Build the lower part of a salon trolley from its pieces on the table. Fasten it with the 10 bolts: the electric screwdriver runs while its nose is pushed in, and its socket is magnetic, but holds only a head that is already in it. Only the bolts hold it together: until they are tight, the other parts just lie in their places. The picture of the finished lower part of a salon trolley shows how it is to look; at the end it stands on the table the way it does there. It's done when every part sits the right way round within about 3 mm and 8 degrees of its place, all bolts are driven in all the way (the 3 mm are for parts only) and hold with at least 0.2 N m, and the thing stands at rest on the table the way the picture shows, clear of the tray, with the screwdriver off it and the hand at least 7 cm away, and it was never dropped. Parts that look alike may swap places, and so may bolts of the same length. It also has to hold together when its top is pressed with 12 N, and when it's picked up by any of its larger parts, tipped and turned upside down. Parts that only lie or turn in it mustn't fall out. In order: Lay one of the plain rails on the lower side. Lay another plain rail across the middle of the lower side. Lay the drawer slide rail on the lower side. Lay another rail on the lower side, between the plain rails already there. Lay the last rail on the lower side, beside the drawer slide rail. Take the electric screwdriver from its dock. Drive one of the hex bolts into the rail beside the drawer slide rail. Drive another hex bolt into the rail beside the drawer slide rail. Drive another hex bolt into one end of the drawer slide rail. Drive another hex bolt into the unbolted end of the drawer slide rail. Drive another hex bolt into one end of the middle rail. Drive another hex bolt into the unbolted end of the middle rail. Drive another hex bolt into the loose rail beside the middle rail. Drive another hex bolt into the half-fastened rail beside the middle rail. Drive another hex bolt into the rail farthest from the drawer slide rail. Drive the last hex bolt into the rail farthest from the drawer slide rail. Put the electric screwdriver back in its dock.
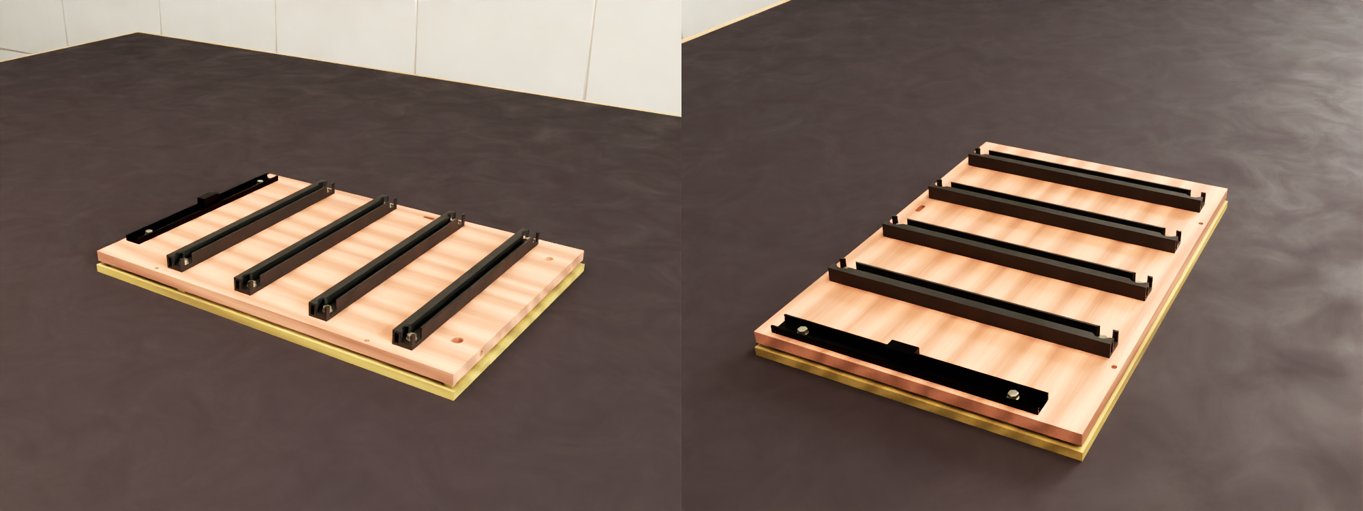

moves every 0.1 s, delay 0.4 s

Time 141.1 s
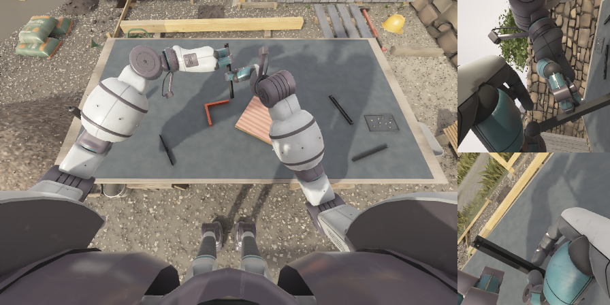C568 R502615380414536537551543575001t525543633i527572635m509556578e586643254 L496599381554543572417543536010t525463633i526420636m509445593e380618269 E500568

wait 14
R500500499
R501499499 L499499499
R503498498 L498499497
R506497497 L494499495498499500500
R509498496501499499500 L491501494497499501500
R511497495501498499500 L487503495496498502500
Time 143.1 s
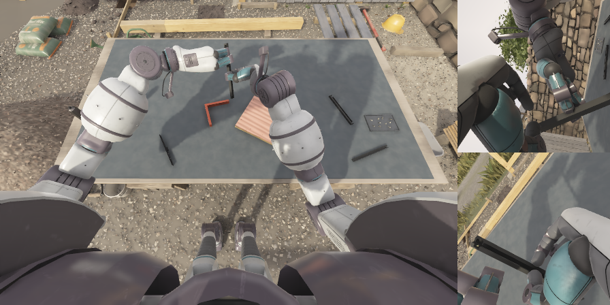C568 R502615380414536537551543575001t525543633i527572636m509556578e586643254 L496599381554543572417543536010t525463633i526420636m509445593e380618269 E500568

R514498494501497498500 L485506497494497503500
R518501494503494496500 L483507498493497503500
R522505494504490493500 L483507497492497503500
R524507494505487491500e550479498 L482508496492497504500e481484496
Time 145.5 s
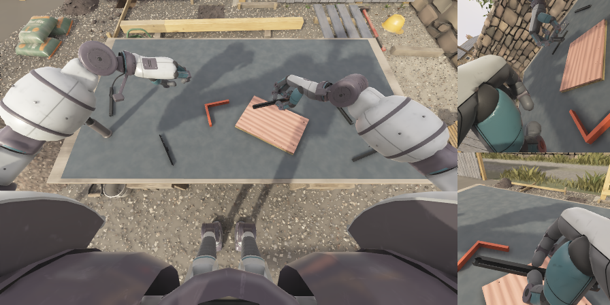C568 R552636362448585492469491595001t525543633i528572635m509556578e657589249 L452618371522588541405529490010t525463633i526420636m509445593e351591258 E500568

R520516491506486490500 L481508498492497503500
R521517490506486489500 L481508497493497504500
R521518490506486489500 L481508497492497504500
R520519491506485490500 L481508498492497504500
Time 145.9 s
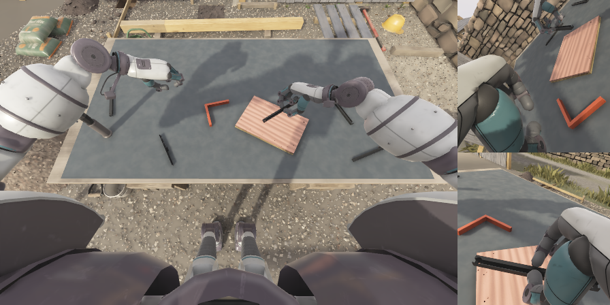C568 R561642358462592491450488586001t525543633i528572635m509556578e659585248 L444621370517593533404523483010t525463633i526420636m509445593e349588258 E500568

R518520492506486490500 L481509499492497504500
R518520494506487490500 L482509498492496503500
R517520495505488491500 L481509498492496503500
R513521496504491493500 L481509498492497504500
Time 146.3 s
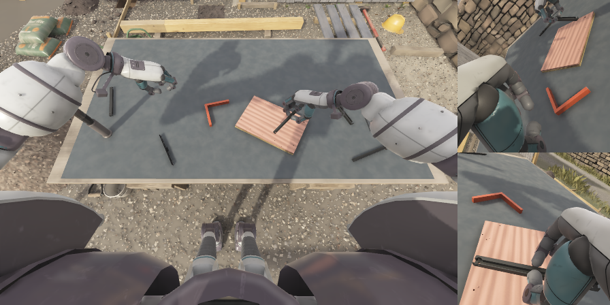C568 R571651354480598494430490571001t525543633i528572635m509556578e662581246 L435625368510597521404515476010t525463633i526420636m509445593e347584258 E500568

R509522496502494495500 L482509498493497504500
R505521497501497497500 L483508499493497503500
R501517498 L486508499494498502500
R500512499 L491506499496499502500
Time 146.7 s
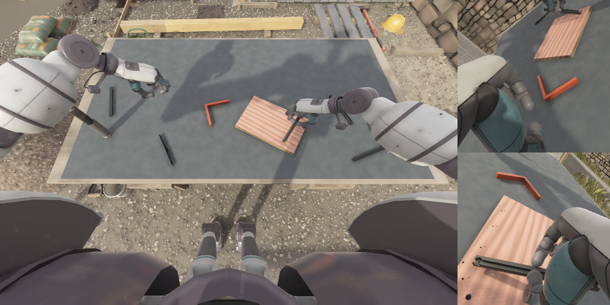C568 R579659352494600500417495556001t525543633i528572635m509556578e662581246 L427629367505599510405508470010t525463633i526420636m509445593e346582258 E500568

R500507500 L496503498498499502500
R500503500
L499500500
hold
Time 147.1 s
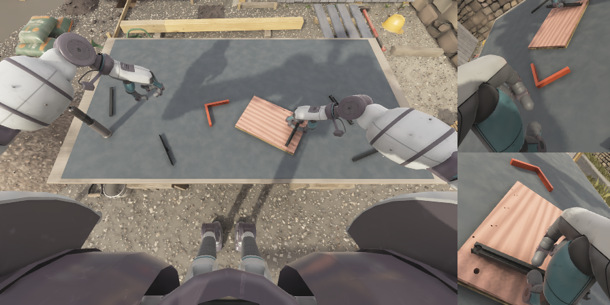C568 R581667351497600502415497552001t525543633i528572635m509556578e661583245 L420632366501600502406502466010t525463633i526420636m509445593e346581259 E500568

hold
hold
hold
hold
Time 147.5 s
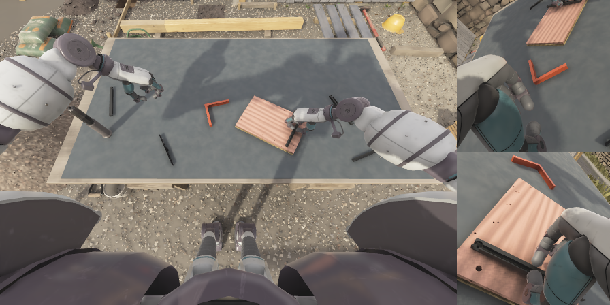C568 R581669351497600502415497552001t525543633i528572635m509556578e660584245 L419633365500600500406500465010t525463633i526420636m509445593e346581259 E500568

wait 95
R500500499
R500500499499500500500
R501502499497500500500
R501503499495500500500
R501504499494500499500
R501503500495500499500
R501503500
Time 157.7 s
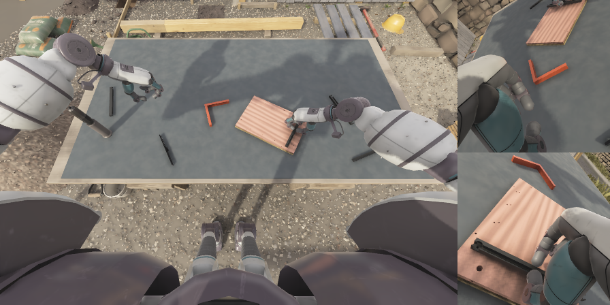C568 R581669350497600501415497552001t525543633i528572635m509556578e661584245 L419633366500600500406500465010t525463633i526420636m509445593e346581259 E500568

R500502501
R500502500
R500502500
hold
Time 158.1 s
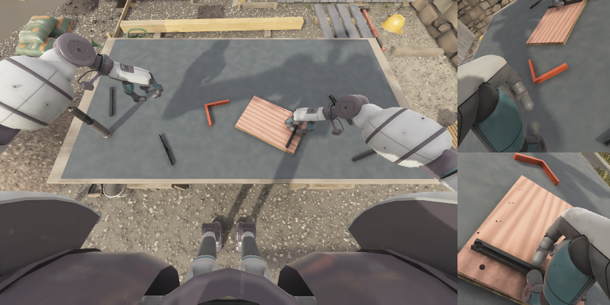C568 R582671350498600493415502552001t525543633i528572635m509556578e659586248 L419633365500600500406500465010t525463633i526420636m509445593e346581259 E500568

hold
hold
hold
hold
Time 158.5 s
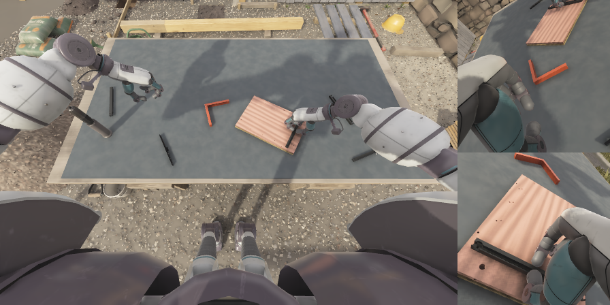C568 R582671350498600493415502552001t526543633i528572635m509556578e659586248 L419633366500600500406500465010t525463633i526420636m509445593e346581259 E500568

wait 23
Ri500496498
hold
hold
hold
hold
hold
hold
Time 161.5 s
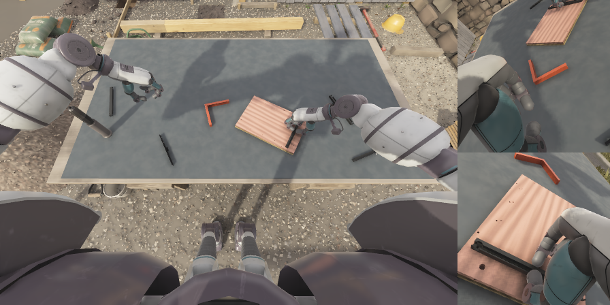C568 R582671350498600493415502552001t525543633i527572635m509556578e659586248 L419633366500600500406500465010t525463633i526420636m509445593e346581259 E500568

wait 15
Rt500505497
hold
hold
Rt500505498
hold
hold
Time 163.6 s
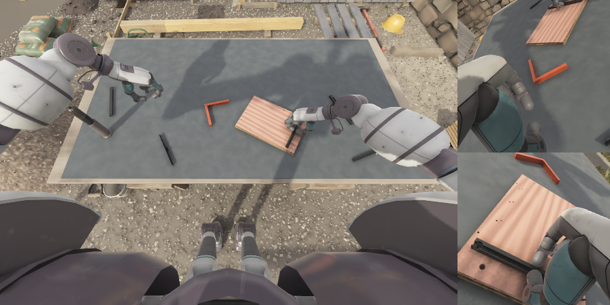C568 R582671350498600493415502552001t525543633i527572635m509556578e659586248 L419633366500600500406500465010t525463633i526420636m509445593e346581259 E500568

hold
hold
hold
hold
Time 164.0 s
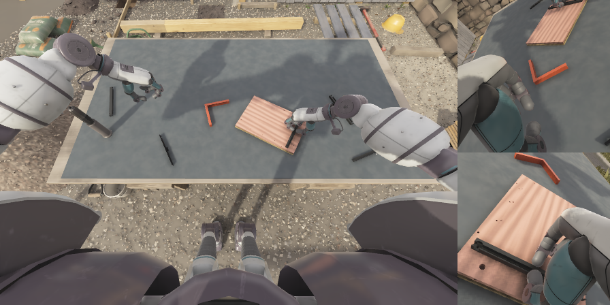C568 R582671350498600493415502552001t525543633i527572635m509556578e659586248 L419633366500600500406500465010t525463633i526420636m509445593e346581259 E500568

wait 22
Rt499505498
hold
hold
hold
Ri501495498
hold
hold
hold
Rt500505498
hold
hold
hold
hold
hold
hold
hold
hold
hold
hold
hold
hold
hold
hold
hold
hold
Rt500503499i500497499
Rt500501500i500499500
Rt500499500i500501500
hold
Rt500498500i500502500
Rt500498500i500502500
Rt500496500i499504500
Rt500498500m500499503
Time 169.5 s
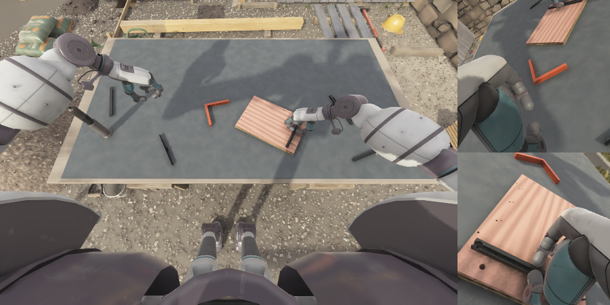C568 R582671350498600493415502552001t525543633i527572635m509556578e659586248 L419633366500600500406500465010t525463633i526420636m509445593e346581259 E500568

Rm500498508
Ri500501500m500498509
Rm500499509
Rm500500506
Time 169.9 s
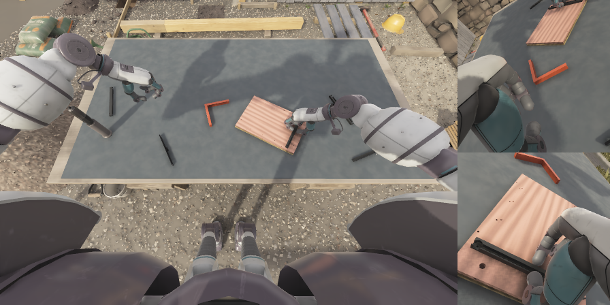C568 R582671350498600493415502552005t525540633i527575635m509556578e659586248 L419633365500600500406500465010t525463633i526420636m509445593e346581259 E500568

Rm500501504
Rm500501503
hold
Rm500500501
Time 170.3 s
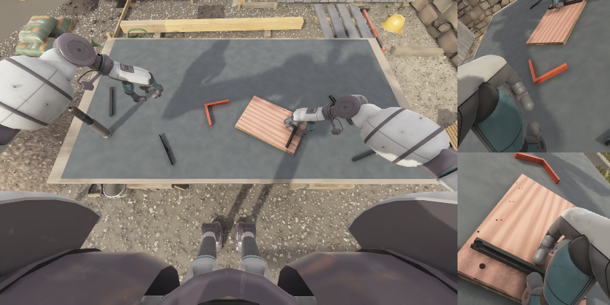C568 R582671350498600493415502552006t524539633i526577635m509554588e659586248 L419633366500600500406500465010t525463633i526420636m509445593e346581259 E500568

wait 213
L500500500500499500500i500501500
L498500501500497500500t500498499i501503499m500500499e497495499
R500499500 L495500502500494500500t500496498i501505498m500501496
R500497501 L491500503500490500500t500495498
R500495501 L488501503500486499500t499501501i499499501m500500502
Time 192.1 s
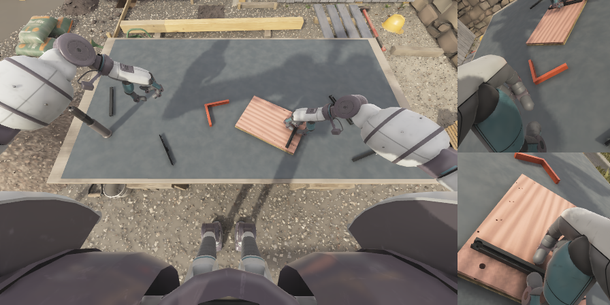C568 R582671350498600493415502552006t525539633i526577635m509555593e659586248 L419633366500600500406500465010t525463633i526420636m509445593e346581259 E500568

R500495500 L486502503500483500500
R500495500 L485502504501482500500t500503501
R500495500 L485502504501482500500i500499500
R500495500 L484503504501482500500
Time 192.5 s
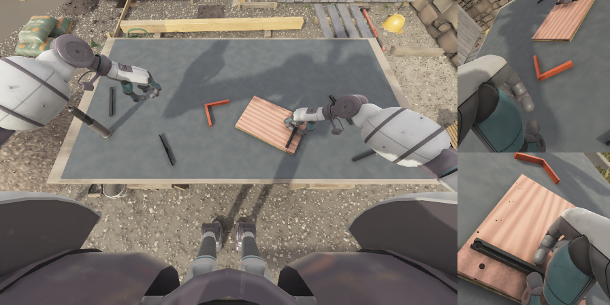C568 R582670350498600493415502552006t525539633i526577635m509555593e659586248 L416633366500600500411499454003t525459632i527425634m509446589e344578256 E500568

R501495500 L484503505501481500500
R501494500 L485504505501481500500
R501494499 L485505505501481501500
R500495500 L486505504501482501500
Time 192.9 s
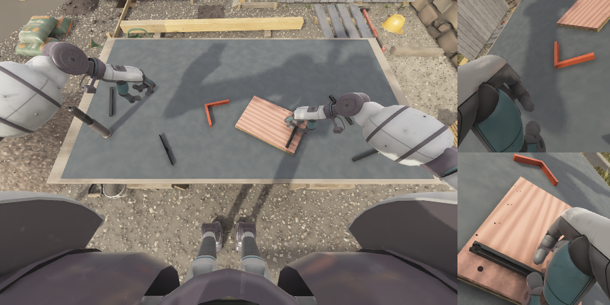C568 R582668350498600493415502552006t525539633i526577635m509555593e660585248 L410634368500600500426500433008t524462633i526422635m509446593e341574250 E500568

R500495500 L486505504501482501500
R499495500 L485504504501481501500
R499494500 L484504504501481500500
R499494501 L483505504501481500500
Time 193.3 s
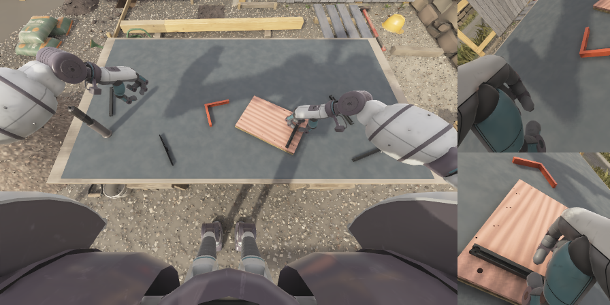C568 R582666350498600493415502552006t525539633i526577635m509555593e661583248 L403636370500600500448500415008t524462633i526422635m509446593e339572247 E500568

R500493502500499500500 L483505504500482501500
R500493503 L484506504500482501500
R501493504500498500500 L484505504501481501500
R501492504501498500500 L484506504501481501500
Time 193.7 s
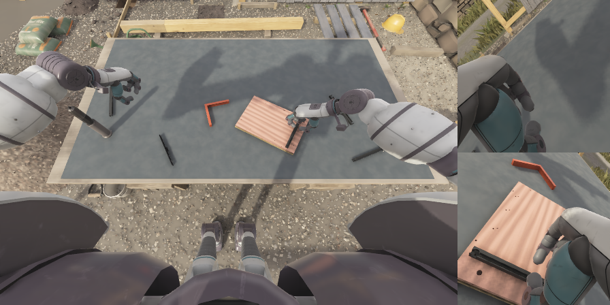C568 R582664350498600493415502552006t525539633i526577635m509555593e661582248 L397637372500600501470501405008t524462633i526422635m509446593e339573245 E500568

R501491504 L484505504500481501500
R501492504501499500500 L484505504500481501500
R501493504500498500500 L485505503500482501500
R500493504500498500500 L485505503500482501500
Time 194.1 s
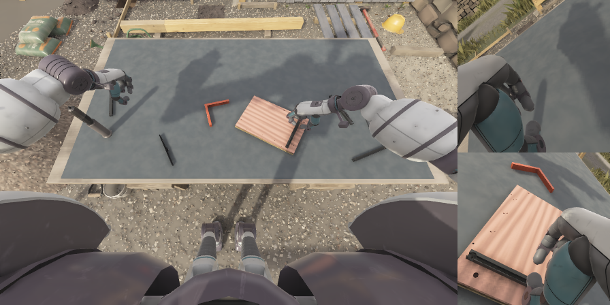C568 R582661351498600493414502551006t525539633i526577635m509555593e661582249 L390640373499600501497501400008t524462633i526422635m509446593e340576243 E500568

R500491505500498500500 L485506504500481501500e508513506
R500491506 L485508504500481501500
R501492506501498500500 L484507503500481502500
R501493504 L485508502500481501500
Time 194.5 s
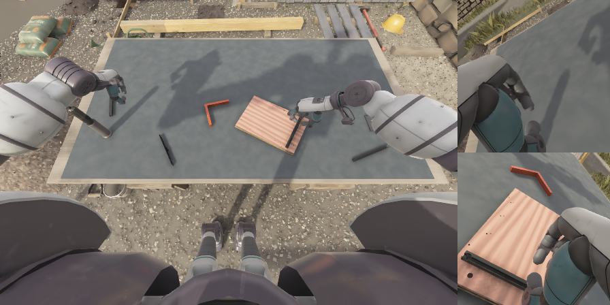C568 R583657353499600495413501548006t525539633i526577635m509555593e661581250 L383642375499600501528501404008t524462633i526422635m509446593e343582244 E500568

R501492504501498500500 L485507503500481501500
R501492505 L485507504500482501500
R501493505500498500500 L485507505499482501500
R500492506 L484507505499481501500
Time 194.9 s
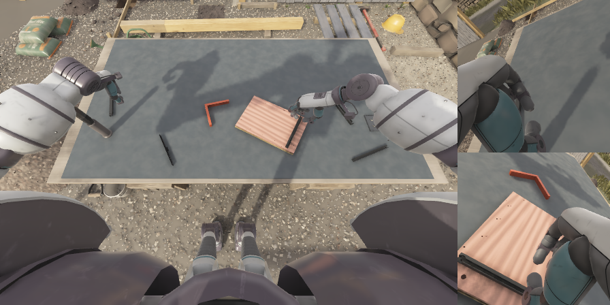C568 R583654355499600495411501546006t525539633i526577635m509555593e661581251 L377644377498600501551502414008t524462633i526422635m509446593e346587246 E500568

R500491506500499500500 L485508505500481501500
R501492505501498499500 L485508504500481501500
R501492504 L485507504499481501500
R500492505501498500500 L486506504499481501500e514510517
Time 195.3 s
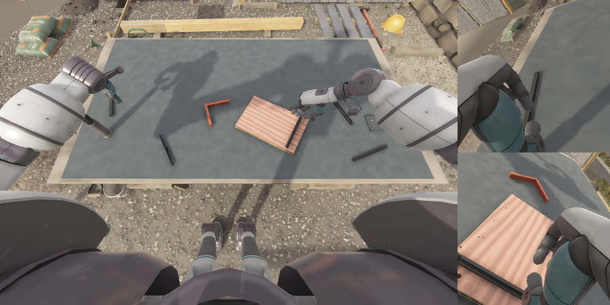C568 R583650357499600496410501544006t525539633i526577635m509555593e660581253 L369648379498600501574502433008t524462633i526422635m509446593e352596251 E500568

R500492505 L486506505500482501500
R501492505500498500500 L485507505500482501500
R501492504 L485508504499481501500
R501492505500499500500 L485508503499481501500
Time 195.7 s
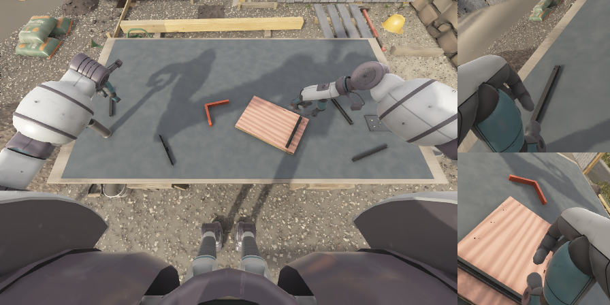C568 R583647360500600497409501542006t525539633i526577635m509555593e660580255 L362650380498600501590502457008t524462633i526422635m509446593e358601257 E500568

R500492505501498500500 L485508503500481501500
R500492504 L485508503500481501500
R501491504500498500500 L484508505500482501500
R501491505500498500500 L485509505499482500500
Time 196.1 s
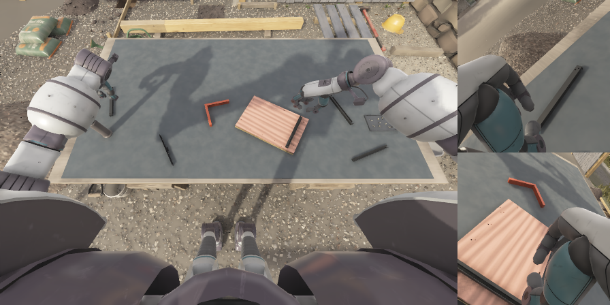C568 R583644361500600498408501540006t525539633i526577635m509555593e660580256 L356653382497600500598503480008t524462633i526422635m509446593e363604262 E500568

R500491506501498500500 L487511505499483500500e513501521
R500492505e501496505 L489514503500486501500
R501492504500499500500 L492519501500490501500
R501490504501498500500 L495521501500494501500
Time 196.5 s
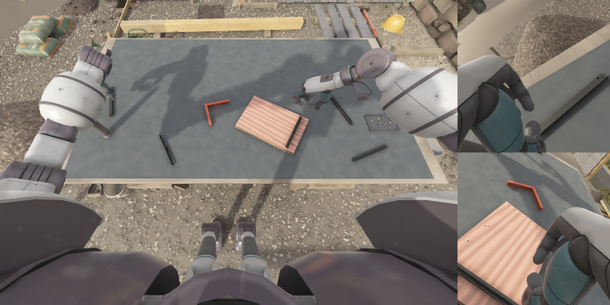C568 R584640364500600498407500537006t525539633i526577635m509555593e659580259 L349657384497600500599503511008t524462633i526422635m509446593e371608273 E500568

R501493503 L498522501
R500495503500499500500 L501519501
R500496503 L501511501
L500507501
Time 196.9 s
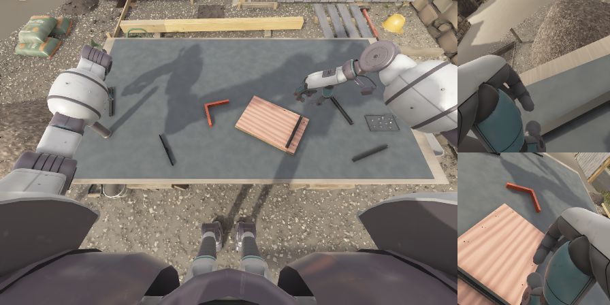C568 R584635366500600499406500535006t525539633i526577635m509555593e659578260 L344663384497600499596503529008t524462633i526422635m509446593e376609278 E500568

hold
hold
hold
hold
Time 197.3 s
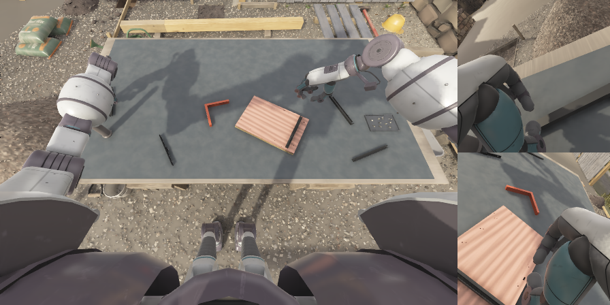C568 R584633367500600500406500533006t525539633i526577635m509555593e659578261 L344670385496600499595504530008t524462633i526422635m509446593e378610279 E500568

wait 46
L500502500
L500507499500500499500
L501510499
L501510499
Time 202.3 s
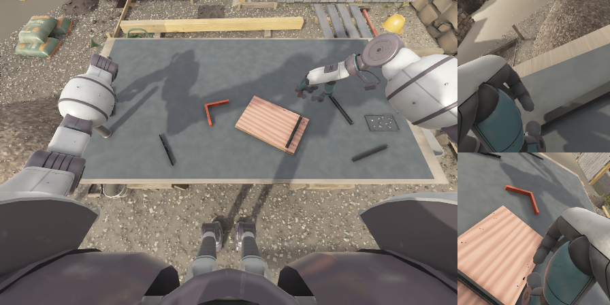C568 R584633367500600500406500534006t525539633i526577635m509555593e659578261 L344671385496600499595504530008t524462633i526422635m509446593e378610279 E500568

L500508500
L500507500
L500505500
L500504500
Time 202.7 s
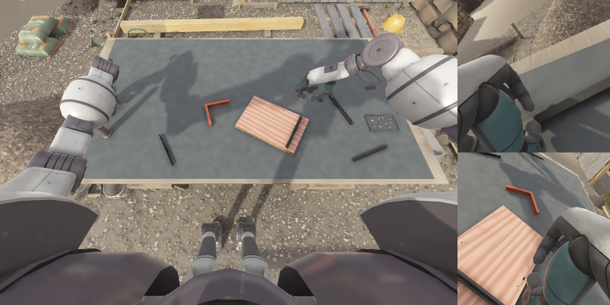C568 R584633367500600500406500534006t525539633i526577635m509555593e659578261 L345674385497600499595503530008t524462633i526422635m509446593e379611279 E500568

L499502499
L499501499
Lt500498500i500502500
Lt500495500i501505500
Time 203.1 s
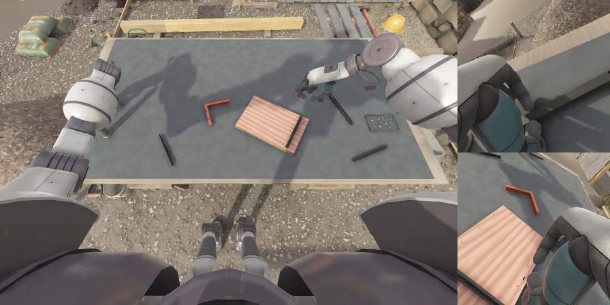C568 R584633367500600500406500534006t525539633i526577635m509555593e659578261 L344676385497600499595503530008t524462633i526422635m509446593e380612279 E500568

hold
Lt500496500i501505500
Lt500502500i499500500
Lt500500499i500502499m500500499
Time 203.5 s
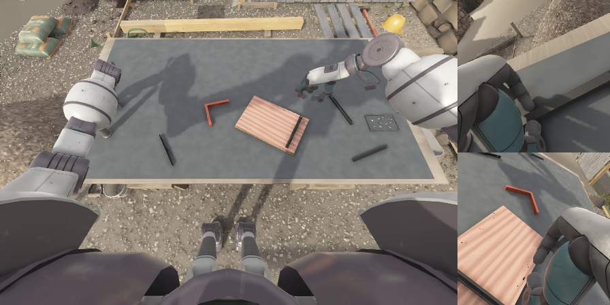C568 R584633367500600500406500534006t525539633i526577635m509555593e659578261 L344677385497600499595503530005t524460633i526424635m509446593e379612279 E500568

L500501500t500498498i500503498m500501496
Lt501496498i501504498
Lt501496499i501504499m500500496
Lt500496499m500500496
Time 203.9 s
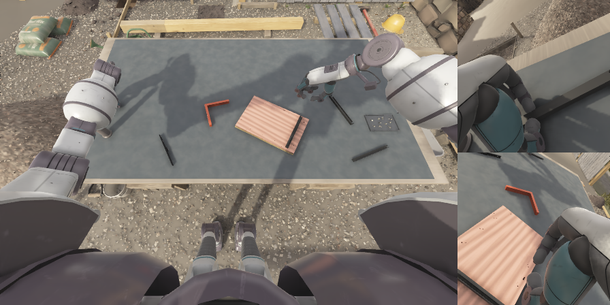C568 R584633367500600500406500534006t525539633i526577635m509555593e659578261 L344677385497600499595503530003t524459633i527426636m509446593e379612279 E500568

Lm500500496
Lt500496499i500504498m500500496
Li500505498m500500496
Lm500500496
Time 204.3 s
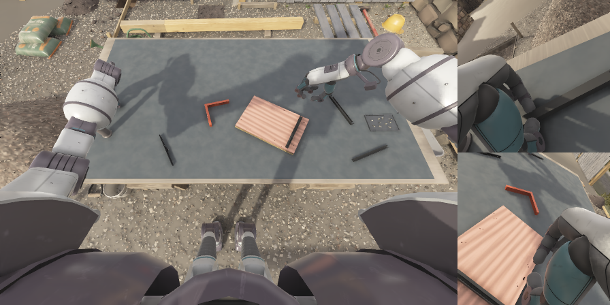C568 R584633367500600500406500534006t525539633i526577635m509555593e659578261 L344677385497600499595503530001t525458632i527427635m509446588e379612279 E500568

Lm500500496
Lm500499497
hold
Lm500498499
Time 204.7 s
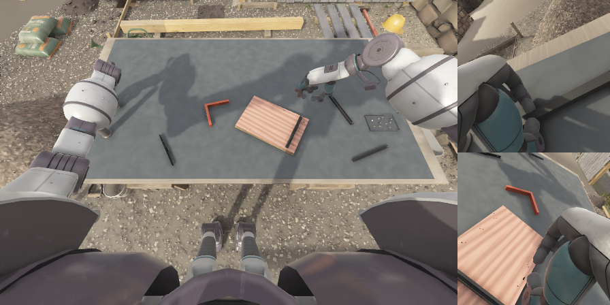C568 R584633367500600500406500534006t525539633i526577635m509555593e659578261 L344677385497600499595503530001t524458633i527428635m509446582e379612279 E500568

Lm500499499
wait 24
Rt500499500i500501500 L500500500
R497499501499500500500 L500497500
R492497503497501501500 L500494500
R484495506494502503500 L500487500
R477493507491503504500 L500482500
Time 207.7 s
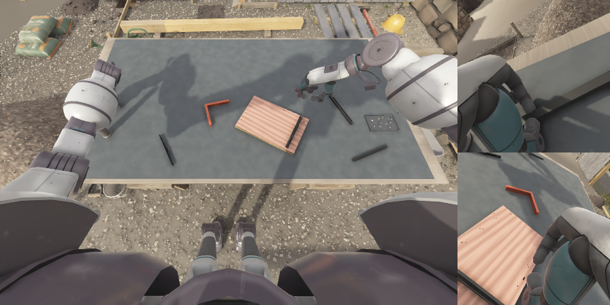C568 R584633367500600500406500534006t525539633i526577635m509555593e659578261 L344677385497600499595503530001t524458633i527428635m509444579e379612279 E500568

R471490510489504505500 L504477500502501499500e490495494
R469489511487505505500 L511475500504502498500
R468489511486505505500 L523474499508503497500
R469489512486505505500 L534475498511503496500
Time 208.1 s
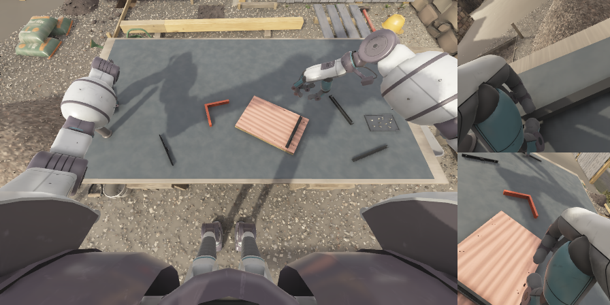C568 R578631368496600492407499536007t524538633i526578635m509555593e655582267 L344672385497600499595503530001t524458633i527428635m509444579e378611278 E500568

R469489511487506506500 L540476496514504495500
R468490510487506506500 L542477496515505494500e496511471
R467492510487505506500 L545479494516506494500
R467492511487505505500 L547481494516506494500
